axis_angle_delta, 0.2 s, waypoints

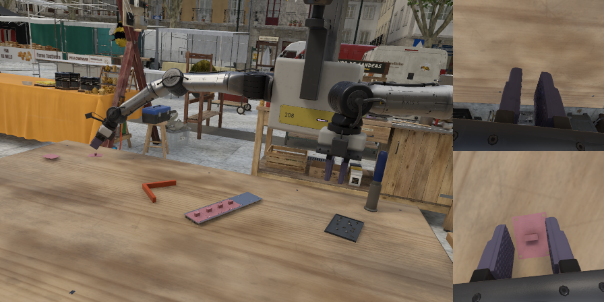R 248 -933 55, 39 -42 -82, -73 -69 0, 38. L 545 184 266, 0 0 -100, -5 100 0, 18. Base. Camera 1274 261 501, -86 -42 -28, -46 88 9

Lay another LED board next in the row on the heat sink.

right position: 0.3 -0.2 -1.7; rotation: 0.23 -0.87 -0.44 0.2
left position: 0.0 0.0 0.0
base: 0.0 0.0 0.0
